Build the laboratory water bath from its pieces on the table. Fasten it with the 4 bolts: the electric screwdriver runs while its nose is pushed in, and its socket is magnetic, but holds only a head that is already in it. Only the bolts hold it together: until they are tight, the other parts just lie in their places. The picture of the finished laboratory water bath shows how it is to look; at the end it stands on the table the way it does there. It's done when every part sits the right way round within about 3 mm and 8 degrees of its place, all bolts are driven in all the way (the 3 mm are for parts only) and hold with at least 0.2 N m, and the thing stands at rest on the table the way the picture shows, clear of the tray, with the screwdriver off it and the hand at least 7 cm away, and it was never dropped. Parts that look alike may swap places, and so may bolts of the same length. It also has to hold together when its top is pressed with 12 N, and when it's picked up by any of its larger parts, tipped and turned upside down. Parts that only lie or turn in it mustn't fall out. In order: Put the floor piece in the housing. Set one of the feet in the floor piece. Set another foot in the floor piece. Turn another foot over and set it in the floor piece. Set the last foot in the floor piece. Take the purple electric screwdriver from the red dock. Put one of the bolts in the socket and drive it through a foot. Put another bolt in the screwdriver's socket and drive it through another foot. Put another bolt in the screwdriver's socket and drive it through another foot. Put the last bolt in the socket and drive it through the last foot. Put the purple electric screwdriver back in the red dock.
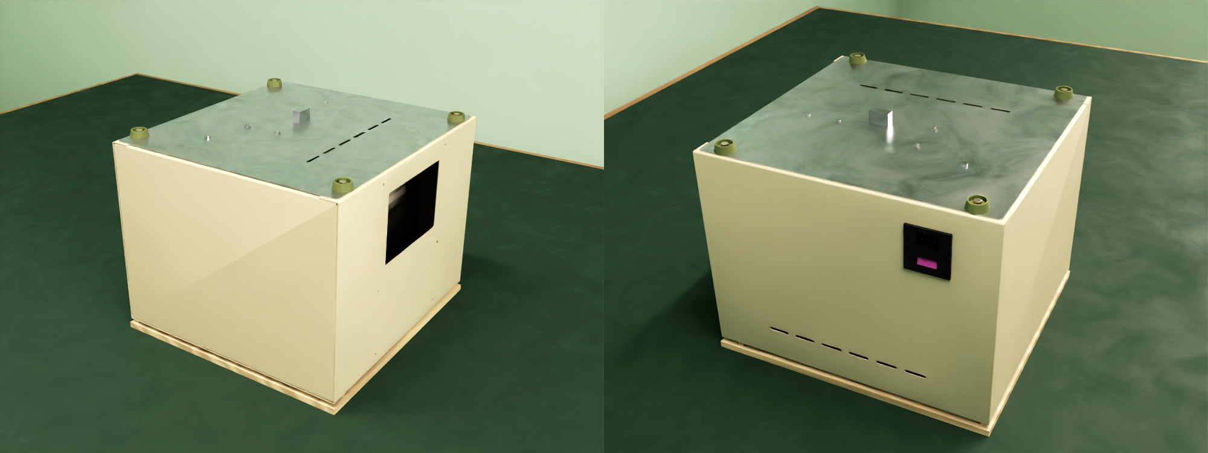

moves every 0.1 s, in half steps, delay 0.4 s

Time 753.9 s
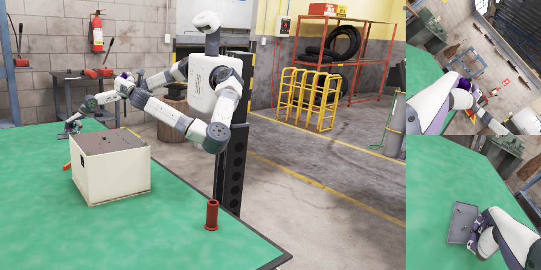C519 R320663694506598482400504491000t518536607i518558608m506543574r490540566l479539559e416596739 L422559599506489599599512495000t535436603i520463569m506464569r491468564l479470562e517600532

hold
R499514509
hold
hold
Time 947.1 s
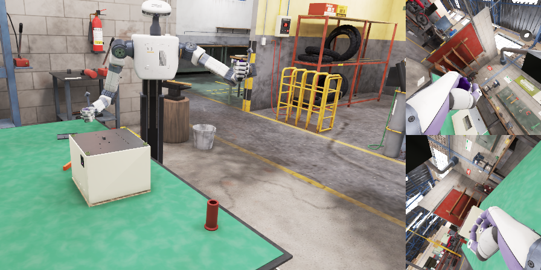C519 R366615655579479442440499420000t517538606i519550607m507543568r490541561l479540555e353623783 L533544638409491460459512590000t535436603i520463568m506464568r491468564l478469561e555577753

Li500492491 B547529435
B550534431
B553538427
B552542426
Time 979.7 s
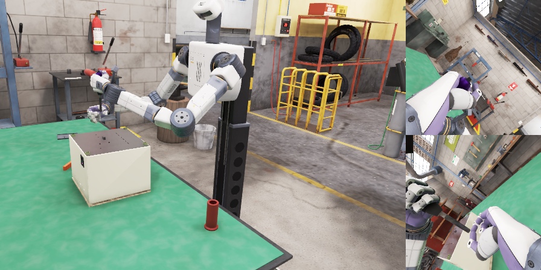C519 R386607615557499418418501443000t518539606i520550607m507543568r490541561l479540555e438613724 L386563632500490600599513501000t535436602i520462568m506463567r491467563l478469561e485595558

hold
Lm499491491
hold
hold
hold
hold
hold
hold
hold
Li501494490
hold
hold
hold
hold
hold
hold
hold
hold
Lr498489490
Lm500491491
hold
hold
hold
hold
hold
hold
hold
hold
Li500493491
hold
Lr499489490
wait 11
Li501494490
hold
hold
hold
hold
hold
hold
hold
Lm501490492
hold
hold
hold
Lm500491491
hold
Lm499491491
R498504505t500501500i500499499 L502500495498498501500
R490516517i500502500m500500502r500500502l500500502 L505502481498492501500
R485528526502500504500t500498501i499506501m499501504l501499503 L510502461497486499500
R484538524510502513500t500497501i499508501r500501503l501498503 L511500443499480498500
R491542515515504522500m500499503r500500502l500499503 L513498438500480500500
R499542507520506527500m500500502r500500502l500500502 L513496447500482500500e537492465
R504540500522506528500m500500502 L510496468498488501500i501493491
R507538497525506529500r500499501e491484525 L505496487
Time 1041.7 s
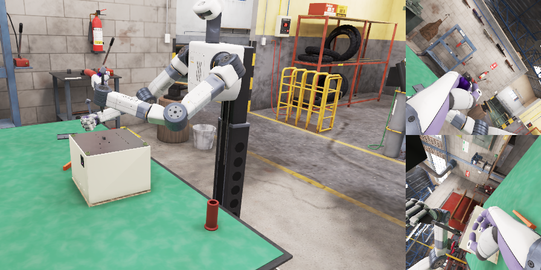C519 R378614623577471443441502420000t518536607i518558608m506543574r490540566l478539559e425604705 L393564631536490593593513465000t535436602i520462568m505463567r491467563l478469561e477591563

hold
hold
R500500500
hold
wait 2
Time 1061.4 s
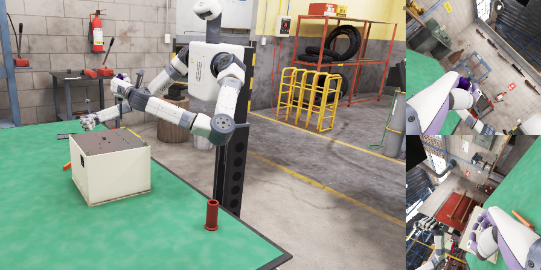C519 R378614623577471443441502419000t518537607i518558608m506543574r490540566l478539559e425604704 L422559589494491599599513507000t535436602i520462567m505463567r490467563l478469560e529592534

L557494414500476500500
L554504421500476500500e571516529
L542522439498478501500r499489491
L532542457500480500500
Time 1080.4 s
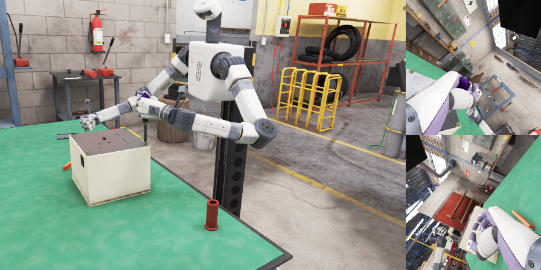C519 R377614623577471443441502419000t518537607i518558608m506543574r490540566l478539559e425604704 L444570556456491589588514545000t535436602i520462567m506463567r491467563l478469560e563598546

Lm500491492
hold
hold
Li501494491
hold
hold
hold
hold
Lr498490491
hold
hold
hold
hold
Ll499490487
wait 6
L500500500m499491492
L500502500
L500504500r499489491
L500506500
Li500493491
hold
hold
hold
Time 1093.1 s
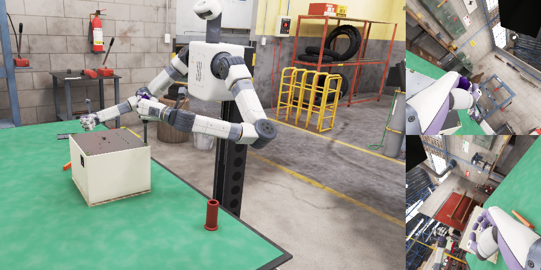C519 R378614624577471443441502419000t518537607i518558608m506543574r490540566l478539559e425604704 L444572556456492589588514545000t535436602i520462567m505463567r490467563l478469560e563599547

hold
hold
Lm500491492
L501510497
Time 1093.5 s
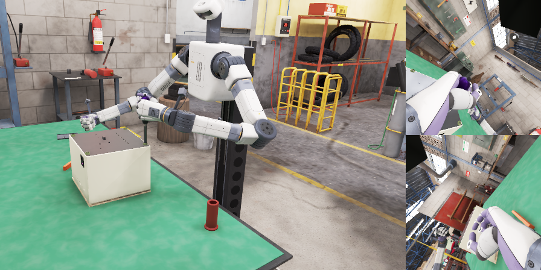C519 R378614624577471443441502419000t518537607i518558608m506543574r490540566l478539559e425604704 L444572556456492589588514545000t535436602i520462567m505463567r491467563l478469560e563599547

hold
hold
L498508496
hold
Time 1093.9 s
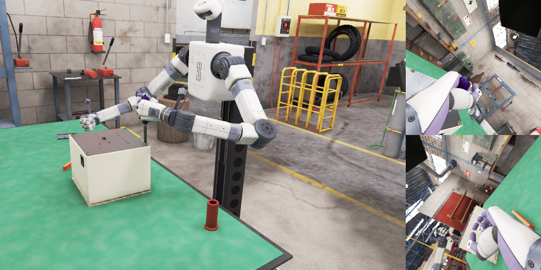C519 R378614624577471443441502419000t518537607i518558608m506543574r490540566l478539559e425604704 L444572556456492589588514545000t535436602i520462567m506463567r491467563l478469560e563599547

hold
L501508497r499490490
hold
L500508496
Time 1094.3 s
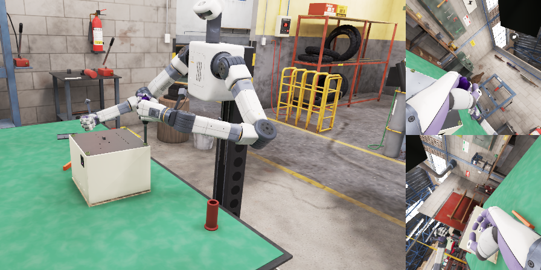C519 R378614624577471443441502419000t518537607i518558608m506543574r490540566l478539559e425604704 L444572556456493589588514545000t535436602i520462567m506463567r491467563l478469560e563600547

hold
L498508496
hold
hold
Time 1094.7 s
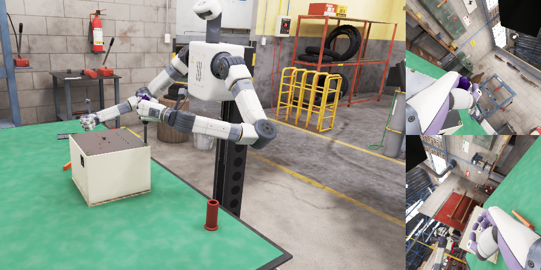C519 R378614624577471443441502419000t518537607i518558608m506543574r490540566l478539559e425604704 L444572556456493589588515545000t535436602i520462567m506463567r491467563l478469560e563600547

hold
hold
hold
hold
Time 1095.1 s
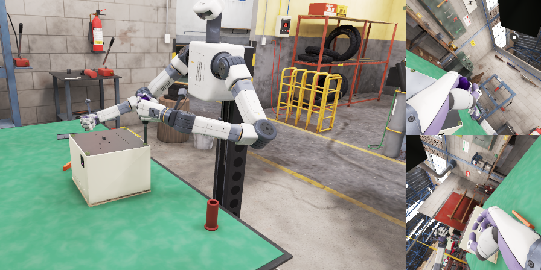C519 R378614624577471443441502419000t518537607i518558608m506543574r490540566l478539559e425604704 L444572556456492589588514545000t535436602i520462567m506463567r491467563l478469560e563600547

L501510497
hold
hold
hold
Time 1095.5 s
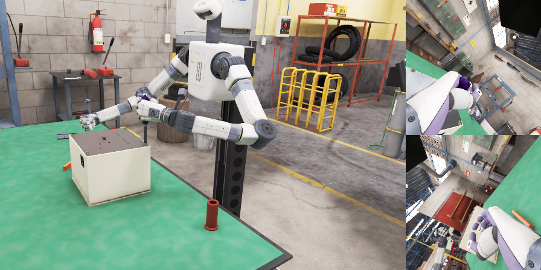C519 R378614624577471443441502419000t518537607i518558608m506543574r490540566l478539559e425604704 L444573556456492589588514545000t535436602i520462567m506463567r491467563l478469560e563600547

hold
Lr498489491
hold
hold
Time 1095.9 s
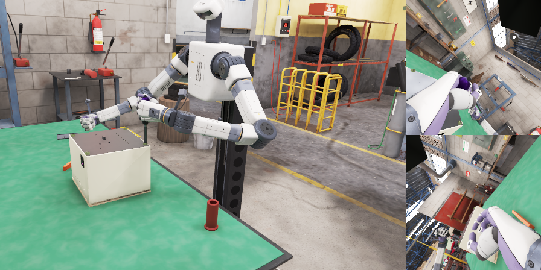C519 R378614624577471443441502419000t518537607i518558608m506543574r490540566l478539559e425604704 L444573556456493589588515545000t535436602i520462567m506463567r491467563l478469560e563600547

L498508496i500494491
hold
hold
hold
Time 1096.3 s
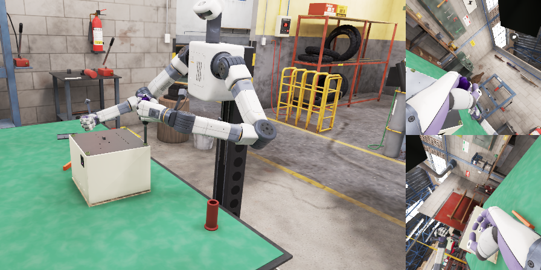C519 R378614624577471443441502419000t518537607i518558608m506543574r490540566l478539559e425604704 L444573556456493589588515545000t535436602i520462567m506463567r491467563l478469560e563600547

hold
hold
hold
hold
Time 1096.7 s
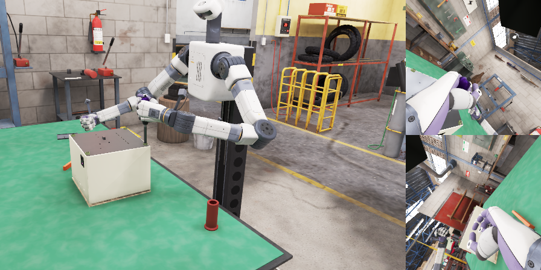C519 R378614624577471443441502419000t518537607i518558608m506543574r490540566l478539559e425604704 L444573556456492589588514545000t535436602i520462567m506463567r491467563l478469560e563600547

L500510496
hold
hold
hold
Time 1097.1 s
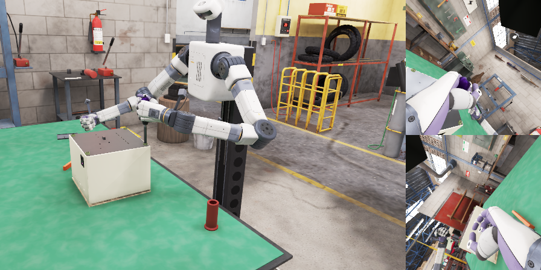C519 R378614624577471443441502419000t518537607i518558608m506543574r490540566l478539559e425604704 L444573556456492589588514545000t535436602i520462567m506463567r491467563l478469560e563600547

L498508496m499491491
Lr499490490l499490486
hold
L501510497i501494490
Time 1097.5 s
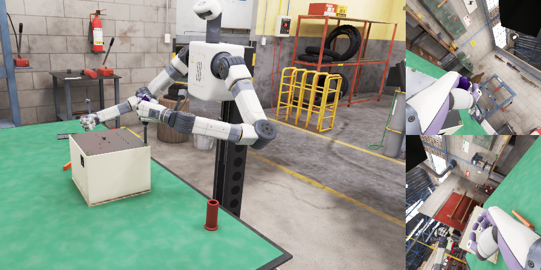C519 R378614624577471443441502419000t518537607i518558608m506543574r490540566l478539559e425604704 L444573556455492589588514545000t535436602i520462567m506463567r490467563l478469561e563600548

L500510496
hold
hold
hold
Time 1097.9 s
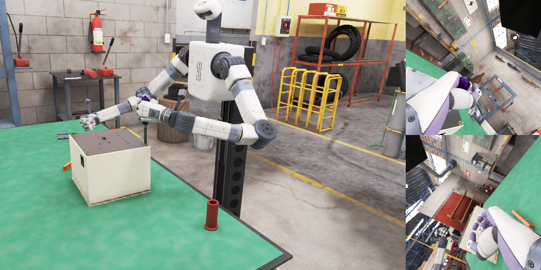C519 R378614624577471443441502419000t518537607i518558608m506543574r490540566l478539559e425604704 L444573556455492589588514545000t535436602i520462567m505463567r491467563l478469560e563600548

hold
Lm500491492
hold
L500504496
L500498496
L500490496
L499486498
L499478498
L500468500l500490487
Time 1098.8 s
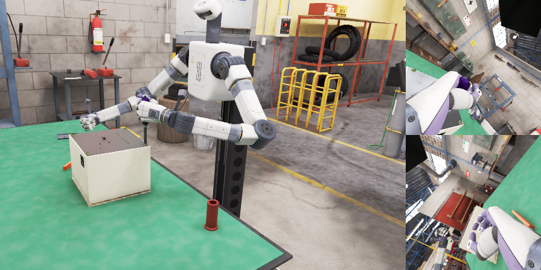C519 R378614624577471443441502419000t518537607i518558608m506543574r490540566l478539559e425604704 L444573556456492589588514545000t535436602i520462567m505463567r491467563l478469560e563600547

L500462504e502476478
L500456504
L499456503
L500460500l500491487
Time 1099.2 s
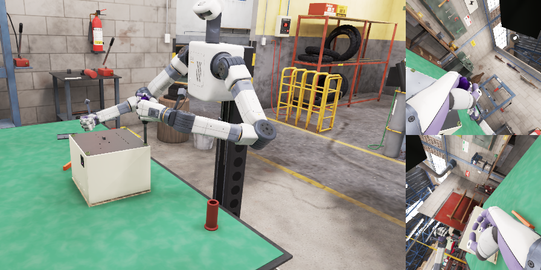C519 R377614623577471443441502419000t518537607i518558608m506543574r490540566l478539559e425604704 L444570555456491589588514545000t535436602i520462567m505463567r491467563l478469560e563599546

L501474502
hold
L500498500i500493491r499489491l500491488
hold
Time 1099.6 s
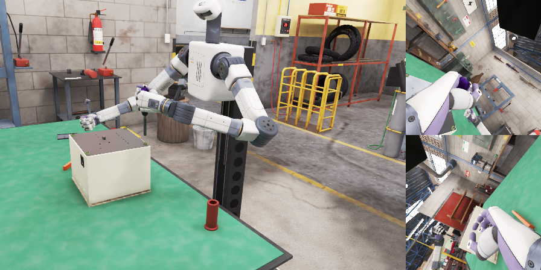C519 R377614623577471443441502419000t518537607i518558608m506543574r490540566l478539559e425604704 L443562556456491589588514545000t535436602i520462567m505463567r491467563l478469560e563594542

hold
hold
Lm500490492
hold
hold
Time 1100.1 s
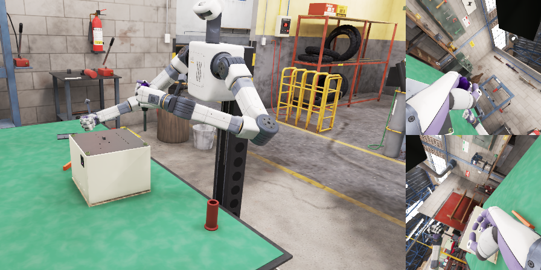C519 R377614623577471443441502419000t518537607i518558608m506543574r490540566l478539559e425604704 L443559556456491589588514545000t535436602i520462567m505463567r491467563l478469560e563593541

hold
hold
hold
hold
hold
hold
Lr498489491
hold
Li501494491
hold
hold
hold
hold
hold
hold
hold
hold
hold
hold
hold
Lr499489491
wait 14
Ll500491489
Lm499491492
hold
hold
hold
hold
Lm500491491
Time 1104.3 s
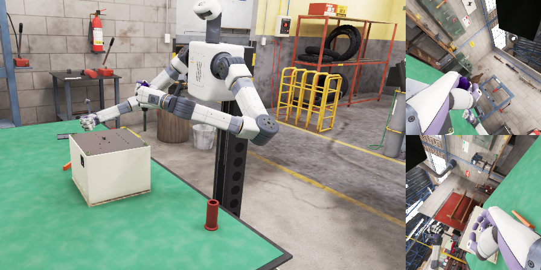C519 R377614623577471443441502419000t518537607i518558608m506543574r490540566l478539559e425604704 L444559556456491589588514545000t535436602i520462567m505463567r491467563l478469561e563593541

Ll500492488
Lr499490490
hold
hold
hold
hold
Li500493491
hold
hold
hold
hold
hold
Li501493491m500491492
hold
Ll500492487
hold
Lr499489491
hold
hold
hold
Ll500491488
hold
hold
hold
hold
Lr498490491
hold
hold
hold
hold
hold
Lm500490492
hold
hold
hold
hold
hold
Lr499489491
hold
hold
hold
hold
hold
hold
hold
hold
Lm500491492
hold
hold
Li501494491
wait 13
B500499500
B502490500
Lm499491491 B504476501
B506463502
B507459501
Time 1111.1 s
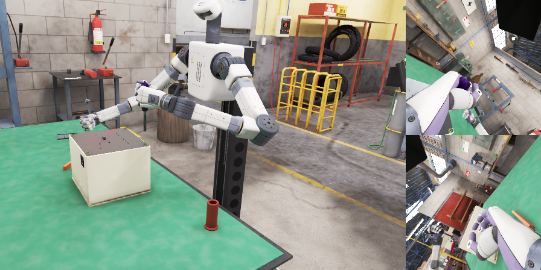C519 R377614623577471443441502419000t518537607i518558608m506543574r490540566l478539559e425604704 L444559556456491589588514545000t535436602i520462567m506463567r491467563l478469560e563593541

Ll501491488 B506467501
B503483500
hold
Ll500491488
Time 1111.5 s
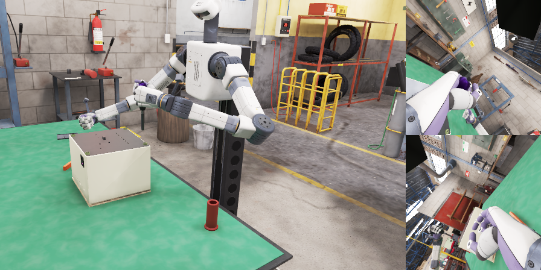C519 R371614631577471443441502419000t518537607i518558608m506543574r490540566l478539559e416604715 L438560564456491589588514545000t535436602i520462567m505463567r491467563l478469560e555593552

hold
Li500493491m500491492
hold
hold
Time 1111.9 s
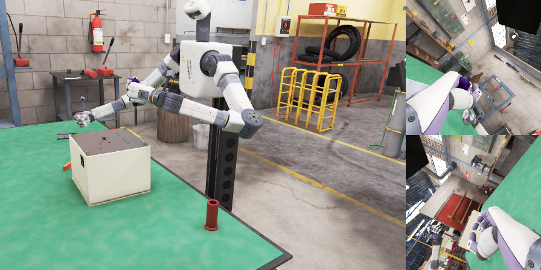C519 R367614638577471443441502419000t518537607i518558608m506543574r490540566l478539559e414604718 L433559570456491589588514545000t535436602i520462567m505463567r491467563l479469560e552593556

hold
hold
hold
Lr499490490
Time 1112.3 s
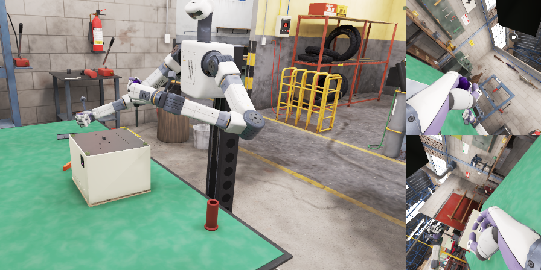C519 R367615638577471443441502419000t518537607i518558608m506543574r490540566l478539559e414604718 L433559570456492589588514545000t535436602i520462567m505463567r491467563l478469560e552593556

hold
hold
hold
Ll499491488
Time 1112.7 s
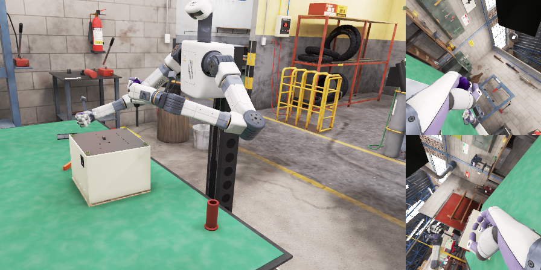C519 R367614637577471443441502419000t518537607i518558608m506543574r490540566l478539559e414604718 L433559570456491589588514545000t535436602i520462567m505463567r491467563l478469560e552593556

Li501494491
hold
hold
hold
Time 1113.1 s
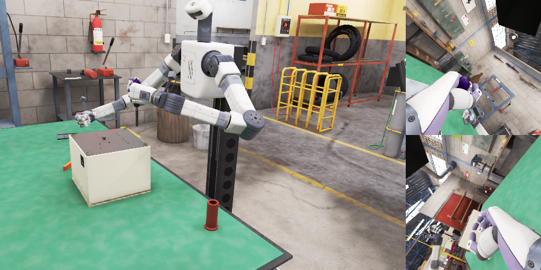C519 R367614637577471443441502419000t518537607i518558608m506543574r490540566l478539559e414604718 L433559570456491589588514545000t535436602i520462567m505463567r491467563l478469560e552593556

Lr499489491
hold
Ll500491488
Lm500490492
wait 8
Lr498490491
hold
hold
hold
hold
hold
hold
R500498500501500502500 Lm500491492
R499484503501504508500
R495468504502508516500t500499500
R489466511504514526500
R483474518505516533500 Lr499489491
R478494524507518534500
R471508525507518534500
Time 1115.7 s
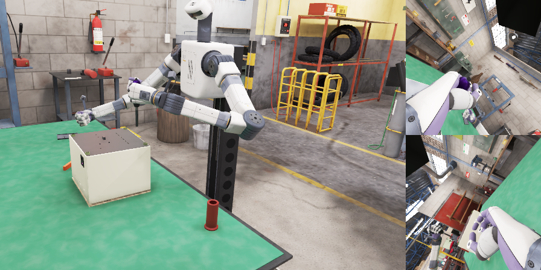C519 R367612637577476441439499421000t518536607i518558608m506543574r490540566l478539559e414605722 L433560570456491589588514545000t535436602i520462567m506463567r490467563l478469560e552593556

R468520528510518535500
R469524530512516534500i500501500 Li500494491
R469526530514516533500
R471526529515516531500
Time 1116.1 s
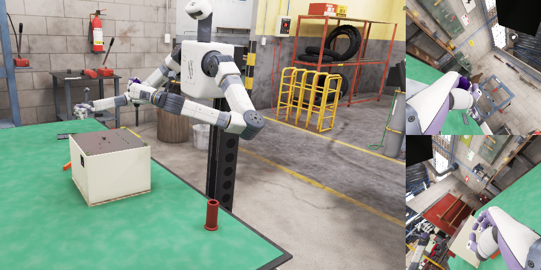C519 R362610641573496431432488428000t518536607i518558608m506543574r490540566l478539559e415604729 L433559570456491589588514545000t535436602i520462567m506463567r491467563l478469560e552593556

R470528527517518530500 Ll501491488
R468528528519518529500
R468528526520518528500e502492532
R470530527520518528500 Ll500491488
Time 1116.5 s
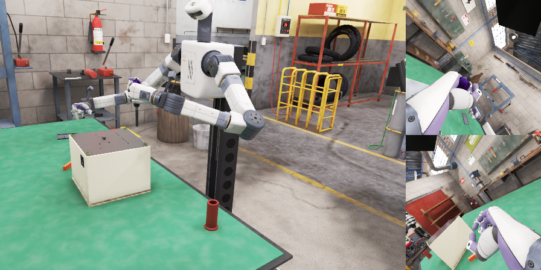C519 R355616646563518424428478434000t518536607i518559608m506543574r490540566l478539559e415603733 L433559570456491589588514545000t535436602i520462567m506463567r491467563l478469560e552593556

R470532527522518528500
R470530527524516527500
R469528526526516526500
R469528524525518524500
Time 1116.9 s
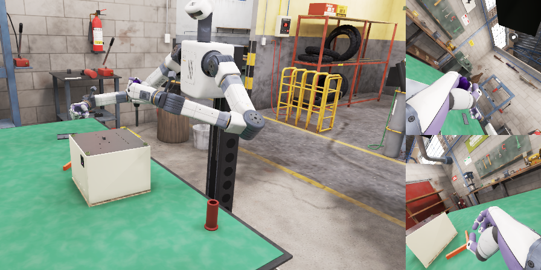C519 R348623652547540422425472440001t518536607i518559608m506543574r490540566l478539559e416602739 L433559570456491589588514545000t535436602i520462567m506463567r491467563l479469560e552593556

R467526525527518523500
R467526525528518521500t500499500
R467528525530518520500 Lm499491491
R469532524529518518500
